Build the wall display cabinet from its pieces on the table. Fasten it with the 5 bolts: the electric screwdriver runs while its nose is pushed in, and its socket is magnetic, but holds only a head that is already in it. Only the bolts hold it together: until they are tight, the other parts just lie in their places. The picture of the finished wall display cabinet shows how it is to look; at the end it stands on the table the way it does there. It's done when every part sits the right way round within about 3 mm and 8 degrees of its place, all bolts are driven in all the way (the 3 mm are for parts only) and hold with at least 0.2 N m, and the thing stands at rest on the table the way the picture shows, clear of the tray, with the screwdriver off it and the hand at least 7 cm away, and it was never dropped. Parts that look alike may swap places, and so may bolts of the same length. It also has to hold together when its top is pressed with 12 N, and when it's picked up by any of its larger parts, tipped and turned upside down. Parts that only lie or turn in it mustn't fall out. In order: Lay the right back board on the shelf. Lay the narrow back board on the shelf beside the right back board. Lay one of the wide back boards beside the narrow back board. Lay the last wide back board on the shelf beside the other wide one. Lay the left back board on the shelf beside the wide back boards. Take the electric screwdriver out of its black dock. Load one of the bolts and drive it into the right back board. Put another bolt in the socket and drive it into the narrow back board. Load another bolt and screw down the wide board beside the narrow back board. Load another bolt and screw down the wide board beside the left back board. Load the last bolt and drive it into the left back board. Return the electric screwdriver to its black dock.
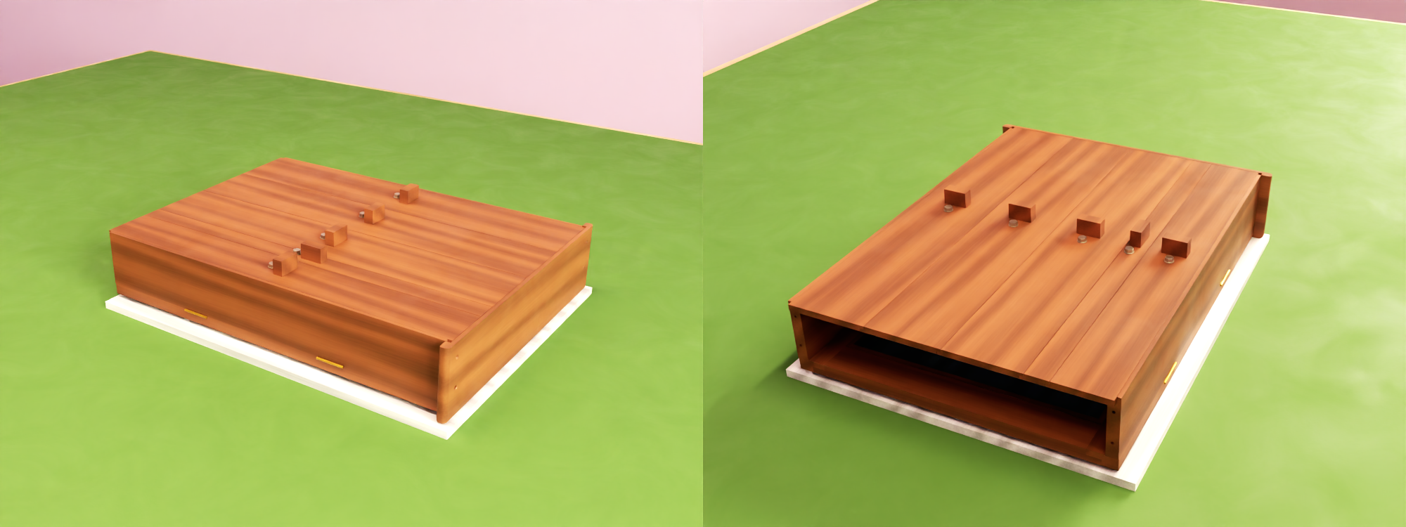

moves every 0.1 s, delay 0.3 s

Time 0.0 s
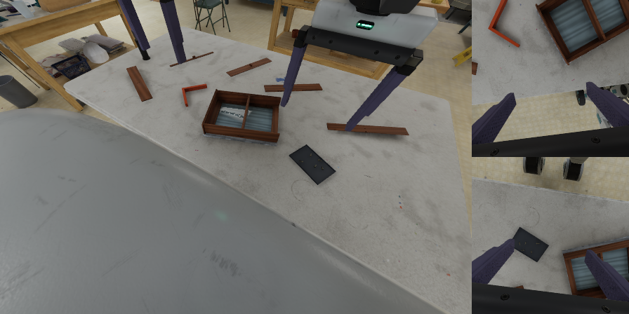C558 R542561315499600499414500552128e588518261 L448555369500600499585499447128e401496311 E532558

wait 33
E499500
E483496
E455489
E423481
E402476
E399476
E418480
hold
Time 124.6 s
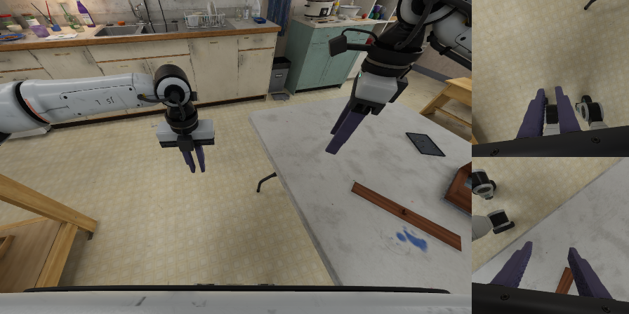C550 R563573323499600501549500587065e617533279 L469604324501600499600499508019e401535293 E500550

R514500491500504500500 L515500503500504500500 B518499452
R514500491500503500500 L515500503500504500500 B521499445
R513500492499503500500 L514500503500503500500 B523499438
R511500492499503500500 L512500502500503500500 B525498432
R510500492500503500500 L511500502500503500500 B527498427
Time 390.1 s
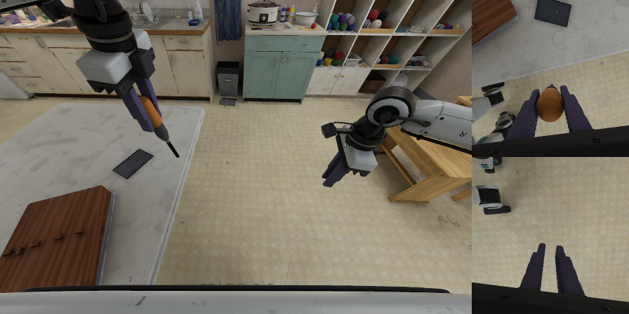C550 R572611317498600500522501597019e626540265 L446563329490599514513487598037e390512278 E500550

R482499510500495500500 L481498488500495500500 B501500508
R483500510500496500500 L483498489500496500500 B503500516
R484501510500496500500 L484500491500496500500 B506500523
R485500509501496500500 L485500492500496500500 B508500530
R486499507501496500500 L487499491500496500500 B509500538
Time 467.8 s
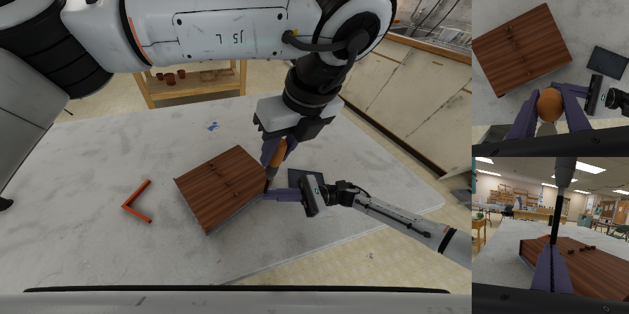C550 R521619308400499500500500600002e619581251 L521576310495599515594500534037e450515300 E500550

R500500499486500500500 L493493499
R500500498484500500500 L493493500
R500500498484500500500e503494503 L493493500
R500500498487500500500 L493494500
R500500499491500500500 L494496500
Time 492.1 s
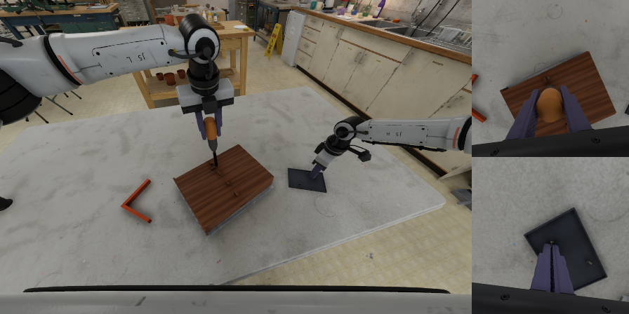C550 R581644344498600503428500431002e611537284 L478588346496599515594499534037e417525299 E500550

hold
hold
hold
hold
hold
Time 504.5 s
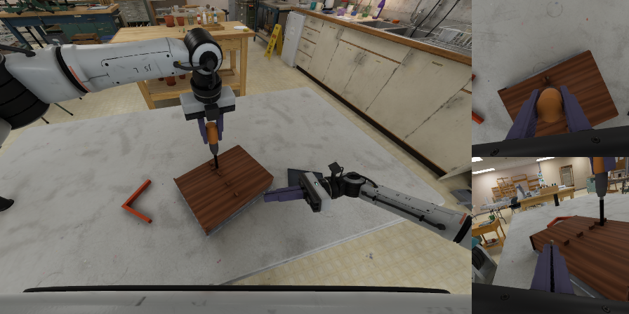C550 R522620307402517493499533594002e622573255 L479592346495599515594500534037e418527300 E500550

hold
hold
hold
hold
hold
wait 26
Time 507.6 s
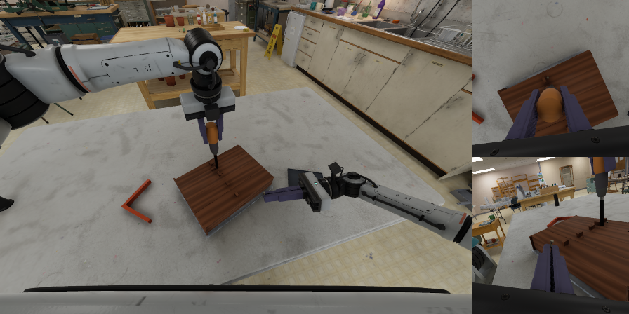C550 R522620307402517493499534594002e622573255 L479592346495599515594500534037e418527300 E500550

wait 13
L500506501
L500505500
L500503500
R500500500 L500500500
L500497500
L500493499
L503489497
L508483492
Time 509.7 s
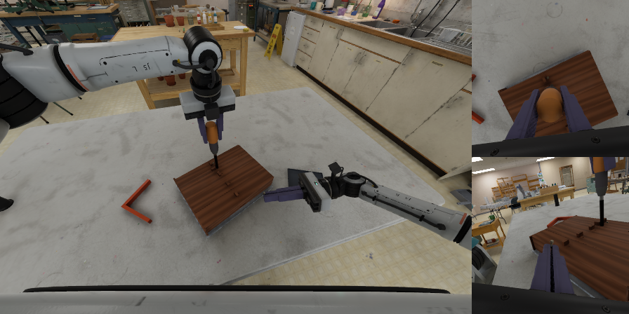C550 R522620306402517493499534594002e622573254 L479592346495599515594499534037e417527300 E500550

L515483486
L522483480
L527484475
L532485470
L534487467
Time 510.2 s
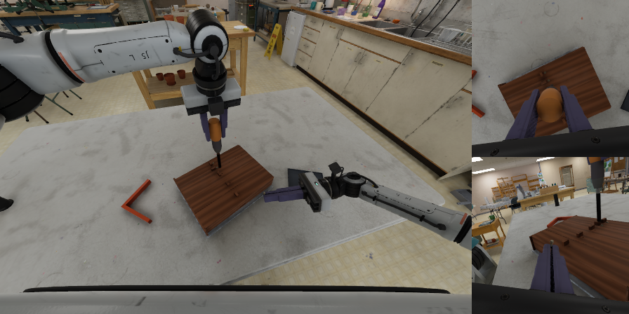C550 R522620306402517493499534594002e622573254 L483585341495599516594499534037e419524300 E500550

L533487467
L531487467
L532487468
L531488471
L525490476
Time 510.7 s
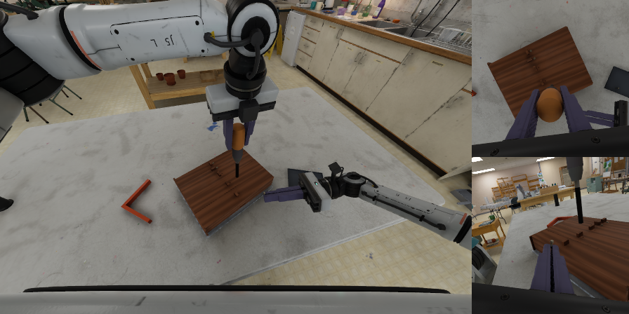C550 R522620306402517493499534594002e622573254 L501578325495599516594500534037e430518301 E500550

L518493482
L513495487
L508497492
hold
hold
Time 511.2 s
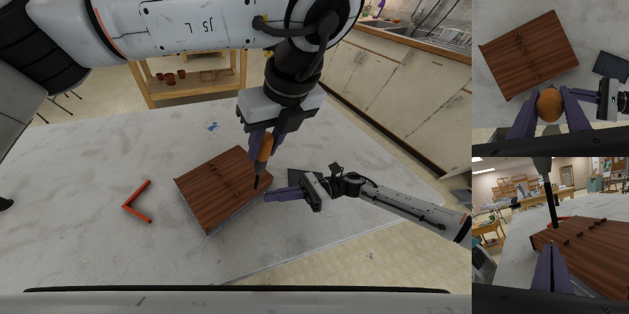C550 R522620306402517493499534594002e622573254 L514573312495599516594500534037e444514300 E500550

L499499500499500499500
L500499500
L500499500500500500500
hold
hold
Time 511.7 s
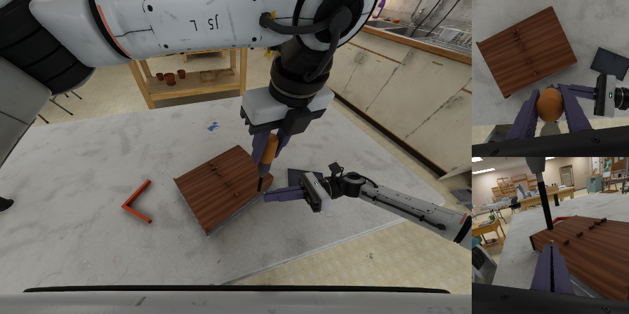C550 R522620306402517493499534594002e622573254 L515572310496599515594499534037e445514300 E500550

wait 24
L501499500
R499500500 L505499498
R499500501 L509500497
L510502498
L509504500
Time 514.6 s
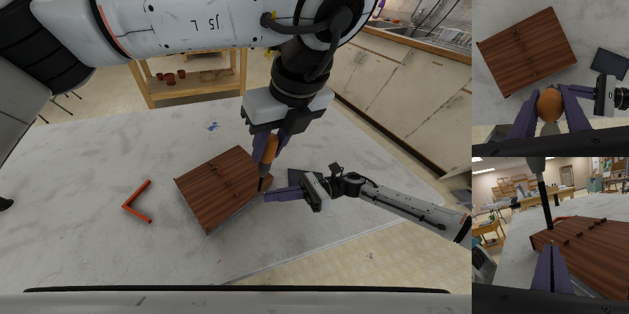C550 R522620306402517493499534594002e622573254 L516572310495599515594499534037e445514300 E500550

L506504500
L503504500
L501503500
R500499500 L500503499
L500502499
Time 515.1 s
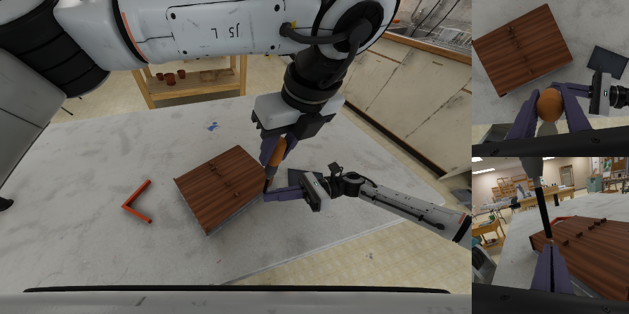C550 R522620307402517493499534594002e622574254 L520574310495599515594499534037e450514300 E500550

L500502500
L500502500
hold
L500501500
L500501501
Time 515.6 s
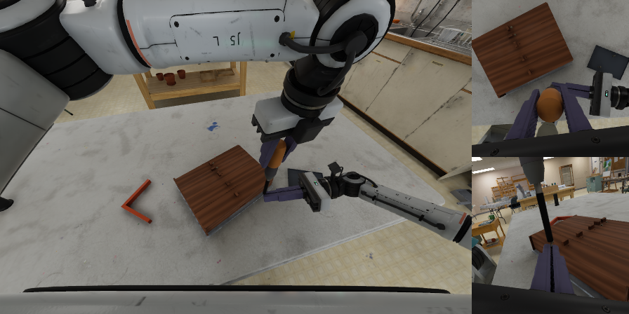C550 R522620307402518493500534594002e622573254 L520576310495599515594500534037e450515300 E500550

L500501502
hold
L501500501
R500499500502500501500
R500499501507500501500
R500500502512500500500
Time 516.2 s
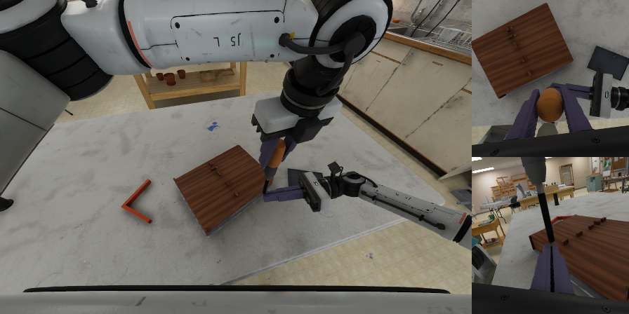C550 R522620307402518493500534594002e622573254 L520576310495599515594500534037e450515300 E500550

R500500502516500500500 L500500499
R500500502518500501500e503500496
R500499503516500501500
R499499503512500500500 L499500500500494500500
R499499501507500500500 L498500499500477500500
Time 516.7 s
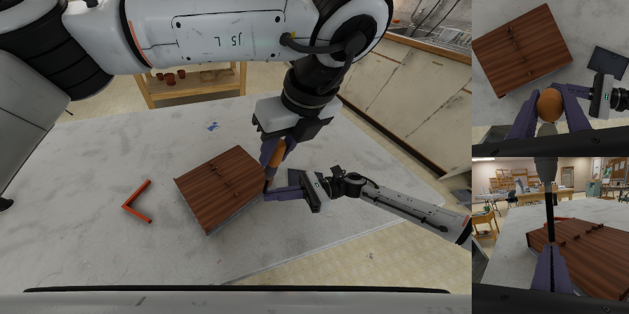C550 R522620307402519496500518598002e623574253 L520576310495599515594500534037e450515300 E500550

L498500498500460499500
L498500497500449499500
L499500497500444500500
L499500496500443500500
L500500496500444499500
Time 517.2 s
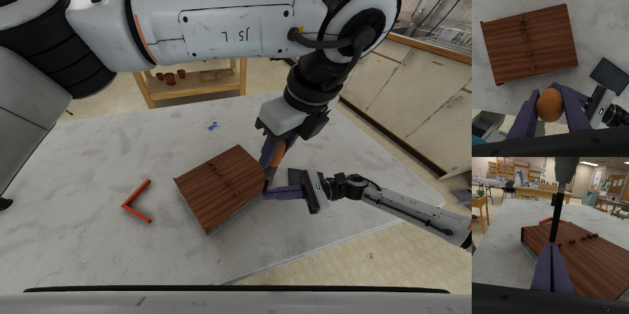C550 R522620308402519500499499600001e623573252 L520575310490599513578500563037e453514299 E500550

L500500497500446499500
L501500498500460499500
L500500500500498499500
R500500500 L500499502500533500500
L500499503500550500500
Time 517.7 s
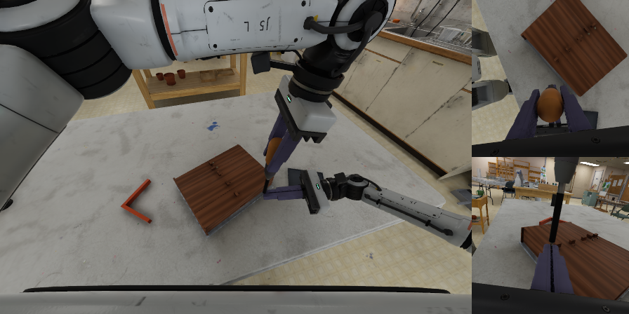C550 R522619308402518500499499600001e623573252 L520576308484599497484500599037e457514298 E500550

L501499503500556499500
L502499503500557499500
L503499503499556500500
L504500502499554500500
L503500501499545499500
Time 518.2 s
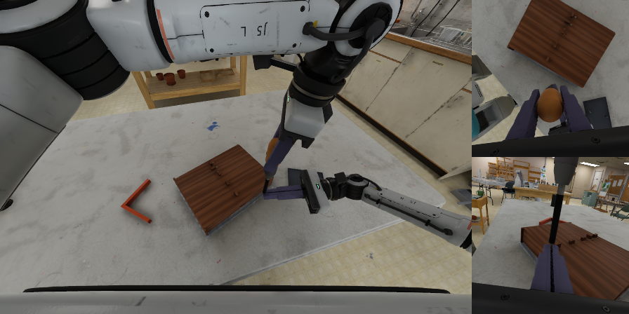C550 R522619309402518500499499600002e623573252 L519576309485599506536500593037e455514298 E500550

L501499500500525499500
L500499500499508500500
L501499500499501500500
hold
hold
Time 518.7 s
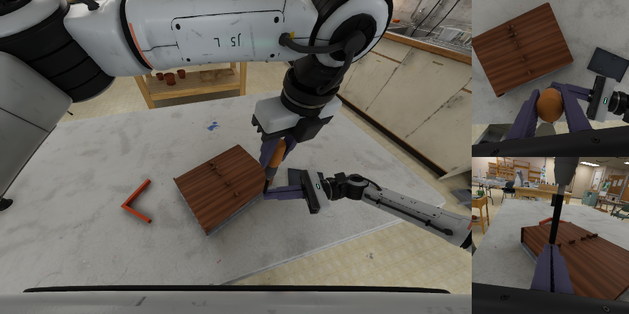C550 R522619308402518500499499600001e623573252 L520576310495599515594499535037e450516300 E500550

hold
hold
R500500500500500500509
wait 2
R500499500500500503500
R500498500500500506500
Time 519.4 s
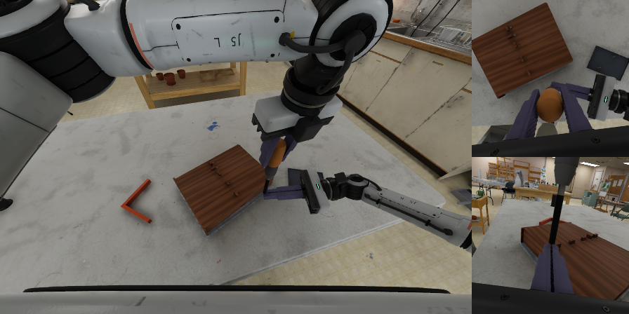C550 R522619308402518499499499600001e623573252 L520576310495599515594499534037e450516300 E500550

R499498500500500507509
R498497500500500508500
R498496500500500509500
R499495500500501509509
R499494501500501506500
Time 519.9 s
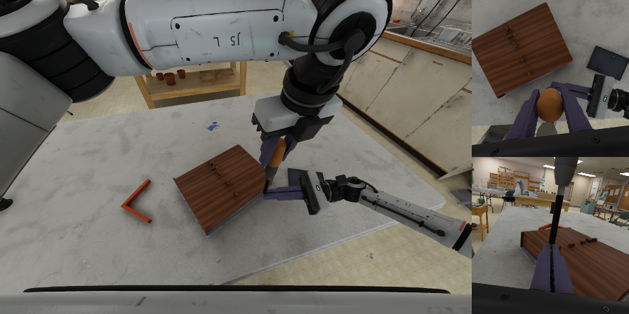C550 R522619308401510499499499600003e622576251 L520576310495599515594499535037e450516300 E500550

R499494500500500504500
hold
hold
R499498500
R499500500
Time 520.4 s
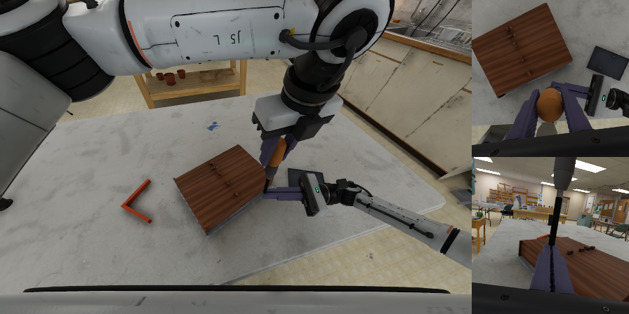C550 R521617308400499500500500600003e619580251 L520575310495599515594499535037e450516300 E500550

R499502500
R500503500
R500502500
hold
hold
hold
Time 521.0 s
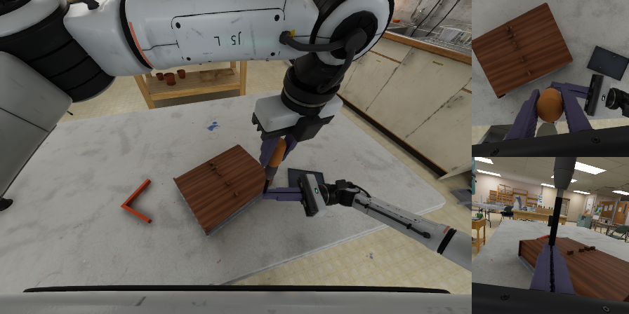C550 R521618308400498500500499600003e619581251 L520576310495599515594499535037e450516300 E500550

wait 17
R500500500500500500514
R500500500500500500510
hold
hold
hold
hold
hold
hold
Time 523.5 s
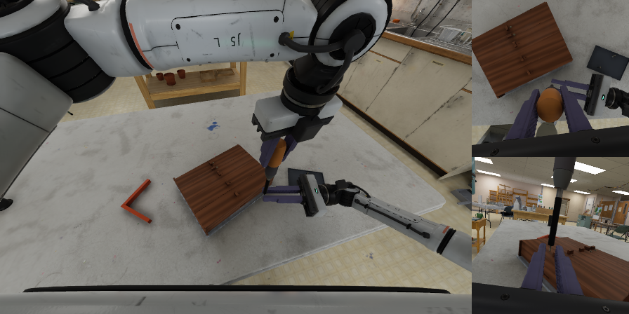C550 R521618308400498500500500600017e618581251 L520576310496599514594499535037e450516300 E500550

hold
R502500500
R506501500499500499503
R510502502498500497500
R514504504495500493505 L499497500
R518506507490501489500 L498496501
R520508508486502484503 L496495503
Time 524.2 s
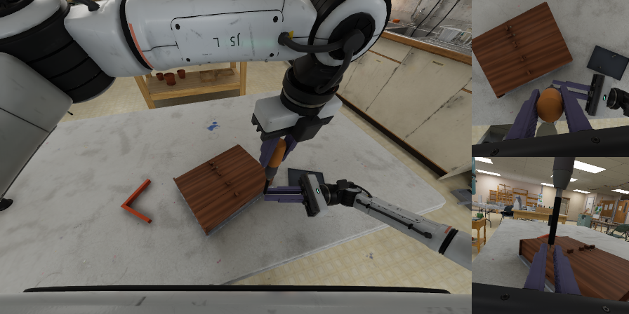C550 R523619308400500500500501600013e619581251 L520576310496599514594499535037e450516300 E500550

R520509510484503481500 L493495506
R519510511482505479500 L489495509
R518511513481506477500 L485495512
R518511515481508476505 L479495516
R519512515481511475500 L474497521
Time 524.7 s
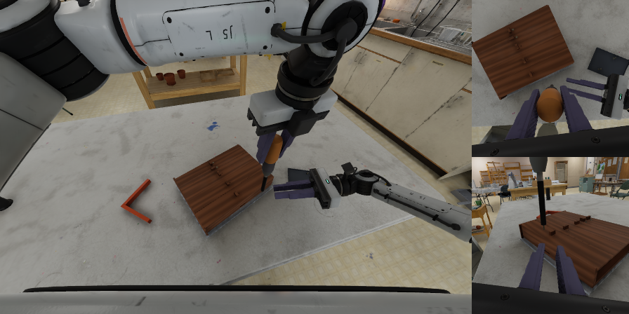C550 R533622313404526500507523597021e625571252 L518574312496599514594499535037e448516300 E500550

R520512515482513474500 L472498523
R522512515483515474500 L471499523501500501500
R522511514484517475505e495480520 L472500522
R522510514486517475500 L474503521
R521509514489517476500 L475506521
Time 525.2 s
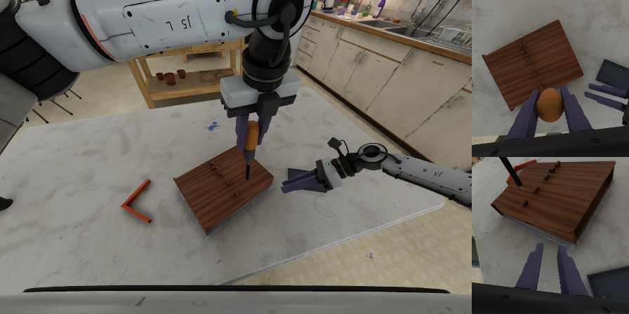C550 R543628321426567500540544581026e627558259 L505573323496599514594499534037e437516301 E500550

R522509513490518476500 L476509520
R522508513492520476503 L478511518
R523507514494521476500 L480514515
R522506512496519478500 L484513512
R518505510497516481500 L489512510
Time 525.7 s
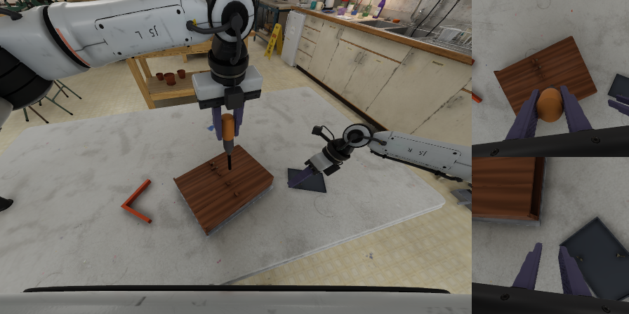C550 R555634328463593500580531551034e622550270 L491577334495599515594499534037e426519300 E500550

R512503508499512486500 L493509507
R508501505500507491500 L495506504
R504501502500504495500 L497502502
hold
hold
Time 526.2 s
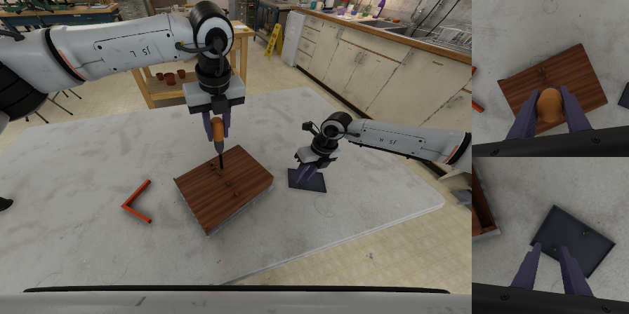C550 R564636334497600501597503523034e614547280 L484584340495599515594499535037e420524300 E500550

hold
hold
hold
hold
hold
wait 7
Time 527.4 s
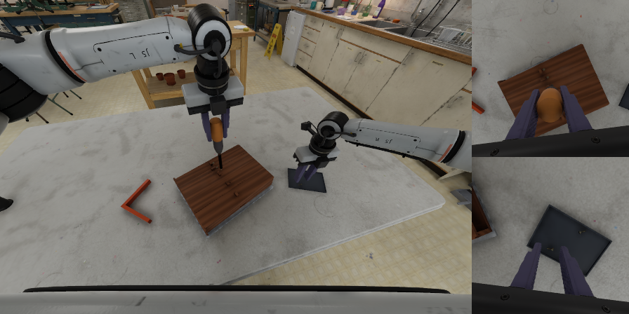C550 R564636334500600501598500521034e613547282 L484584340495599515594499534037e420524300 E500550

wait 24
R500500500500500500490 L501500499
R500503500 L502503496
R500506500500500500485 L502506495
R500510500 L501506497
R501513500500501500500 L500505499
R501512500 L500505499
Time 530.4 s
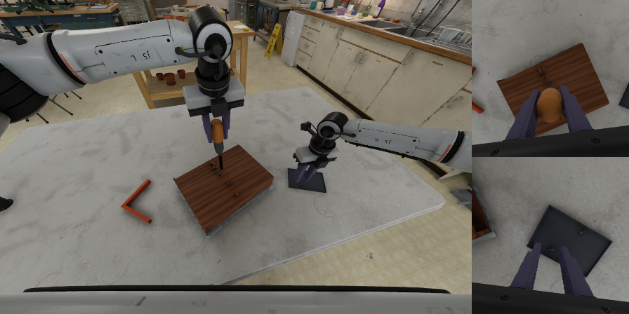C550 R564637335500600501598500521034e613547282 L484585339495599515594499534037e420524300 E500550

R500509500 L500504500
R500507500 L499501501
R500506500 L498499502
R499504500 L499500499
R499502500 L501500496
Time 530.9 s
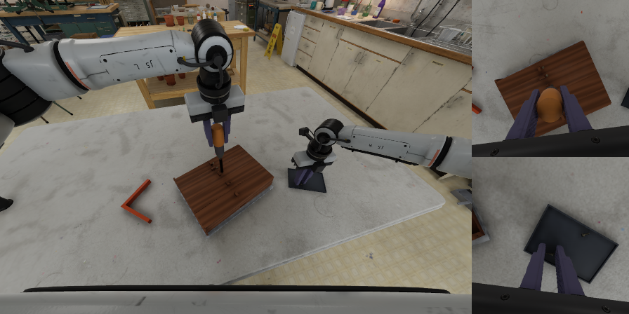C550 R565643335500600501598500520019e612550282 L484588339495599515594499534037e419526300 E500550

R500501500 L503499498
R500500500500500500481 L503499502
R500500500 L500499503
L497500501
L499499498500500499500
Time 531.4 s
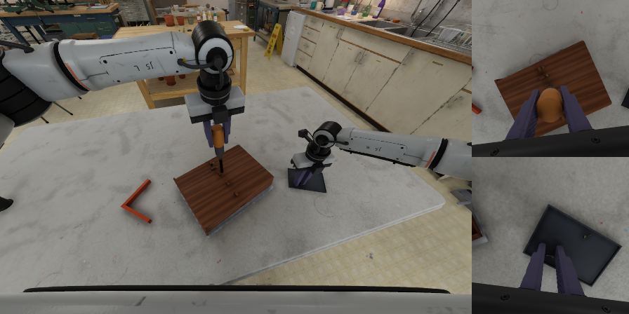C550 R564645335500600501598500520019e611551283 L485589338495599516594500535037e419526300 E500550

L502499497
L503499500
L502499502
L498499501
L497499499
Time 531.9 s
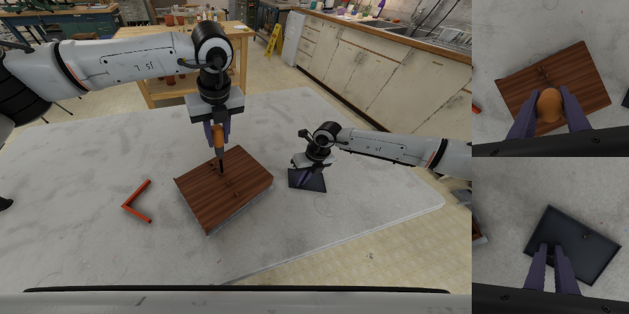C550 R564645335500600501598500520013e611551283 L485589338495599515594499534037e419526300 E500550

L500499498
L503500497
L502500499
L500500501
hold
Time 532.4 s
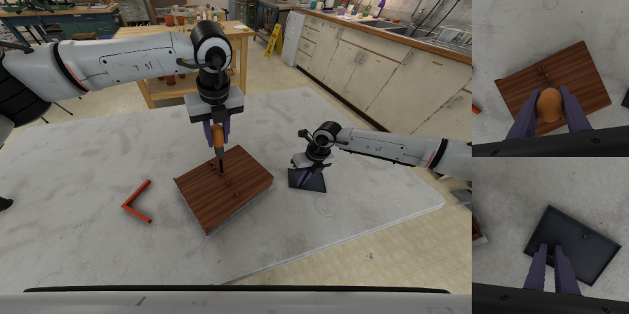C550 R564645335500600501598500520013e611551283 L484589338495599515594499535037e419527300 E500550

hold
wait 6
L500501499
L500503499
L500504500
L501504500
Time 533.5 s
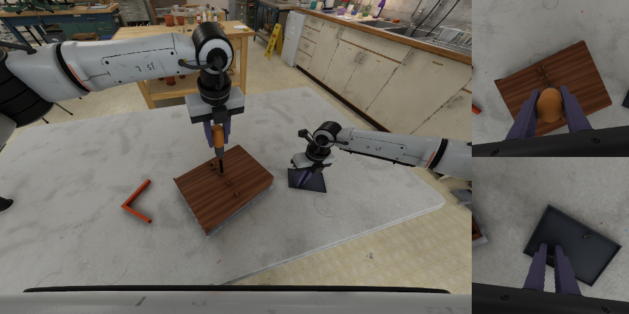C550 R564645335500600501598500520013e611551283 L484589339495599515594500534037e420527300 E500550

L501505500
hold
L500504499
hold
hold
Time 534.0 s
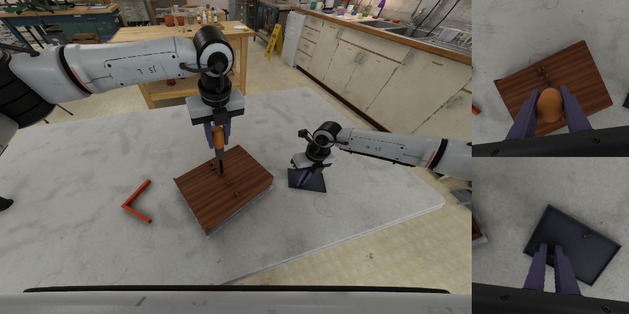C550 R564645335500600501598500520013e611551283 L484591339495599515594500534037e420527301 E500550

hold
hold
L500504500
L500505500
L500506500
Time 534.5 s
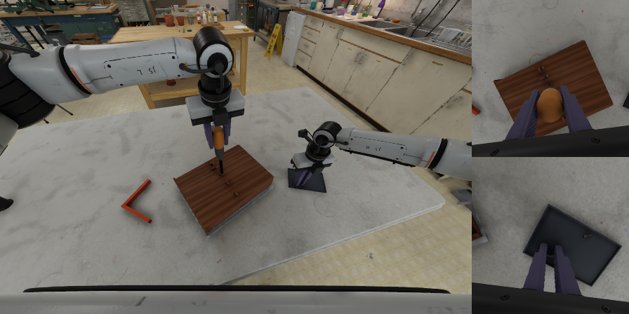C550 R564645335500600501598500520013e611551283 L484591339495599515594500534037e420527301 E500550

hold
R500499500
R501496501
R501495504 L500505499
R501495508 L500506499
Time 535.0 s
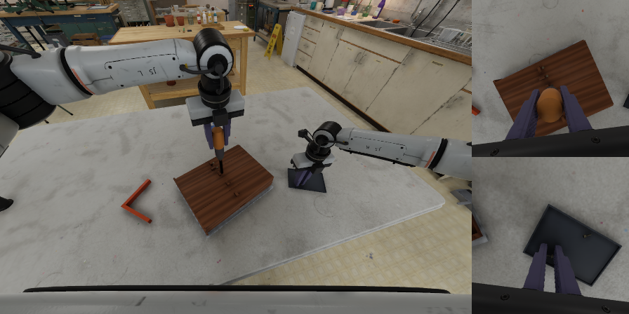C550 R564645335500600501598500520013e611551283 L484591339495599515594500534037e419528301 E500550

R501498510
R501502509
R501505506 L500505500
R501505502 L500506500
R501504501500500500515
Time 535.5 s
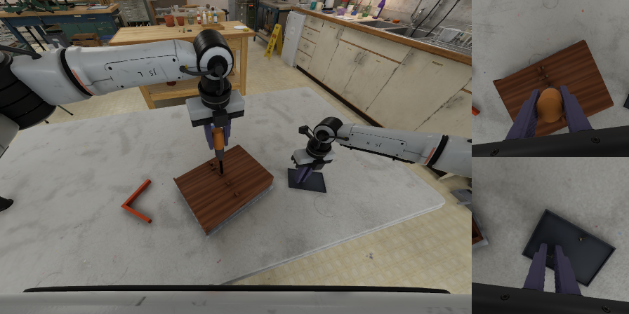C550 R565642338500600501598500520013e610550284 L484592339495599516594500534037e419528301 E500550

R501502500500500500507
hold
hold
hold
hold
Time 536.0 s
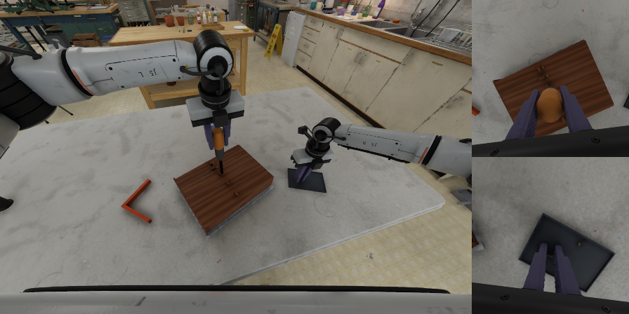C550 R565644339500600501598500520013e609552284 L484592339495599515594500535037e419528301 E500550

L500506500
hold
hold
hold
hold
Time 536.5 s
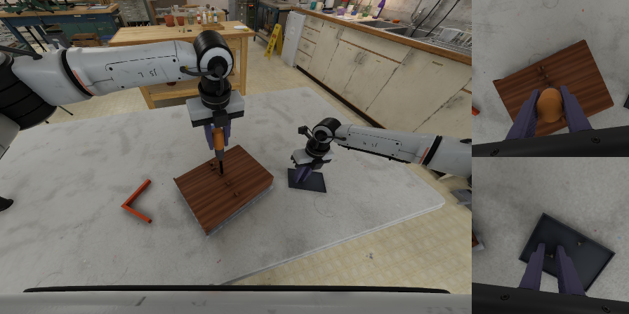C550 R565644339500600501598500520020e609551284 L484592339495599515594500534037e419528301 E500550

L501506499
hold
R499501501
R499499501 L500506500
R499496500500501500500
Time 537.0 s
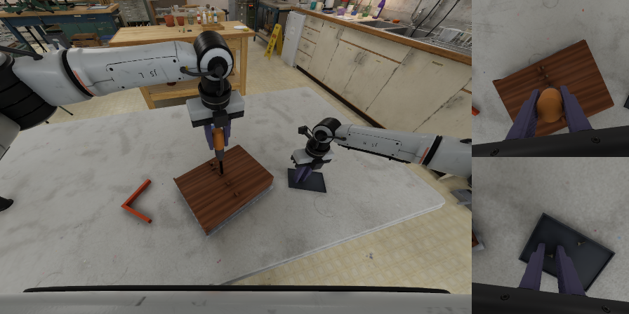C550 R565644339500600501598500520020e609551284 L484592339495599515594500535037e420528301 E500550

R499493500500507500503
R499493500500517501500
R499495499500525501505
R499496498499529501500
R499497498499531501507e502497499
